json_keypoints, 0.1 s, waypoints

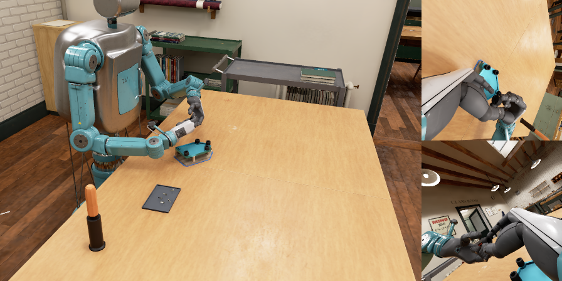R 452 -53 158, 0 100 -2, 91 1 42, 8, tips 15 30 124, 16 60 125, 7 45 63. L 451 -34 154, 0 -100 0, -42 0 91, 25, tips 15 -19 124, 15 -74 125, 6 -43 73. Base. Camera 869 -1420 783, -21 87 -45, 97 26 4
{"right": {"points": [451.6, -172.9, 160.4, 439.1, -53.0, 152.3, 464.4, -52.9, 164.2], "thumb": [15.4, 29.6, 124.0], "index": [15.6, 60.2, 125.1], "middle": [6.8, 44.8, 62.7]}, "left": {"points": [450.1, 85.7, 153.9, 441.1, -34.3, 174.3, 460.0, -34.3, 133.8], "thumb": [15.3, -19.1, 124.2], "index": [15.0, -74.1, 125.0], "middle": [5.9, -43.4, 72.8]}, "base": [0.0, 0.0, 0.000]}

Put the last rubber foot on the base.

{"right": {"points": [451.5, -173.1, 160.4, 442.5, -53.2, 154.0, 460.6, -53.1, 162.5], "thumb": [16.2, 40.2, 121.3], "index": [17.5, 50.4, 121.5], "middle": [6.8, 44.8, 62.6]}, "left": {"points": [450.7, 97.7, 154.0, 440.4, -22.2, 174.6, 459.7, -22.4, 133.6], "thumb": [15.4, -18.5, 124.2], "index": [14.9, -74.0, 124.9], "middle": [5.8, -43.3, 72.6]}}
